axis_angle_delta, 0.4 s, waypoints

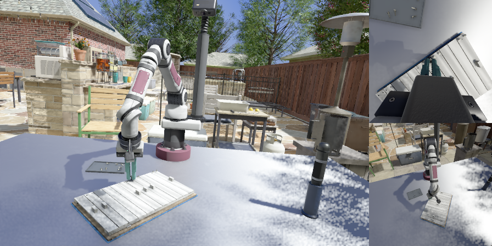R 339 -120 40, -34 -4 -94, -15 99 1, 6. Camera 1064 57 396, -98 -1 -21, -3 100 7

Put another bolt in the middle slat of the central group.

position: 0.0 0.0 -0.6; gripper: 0.0
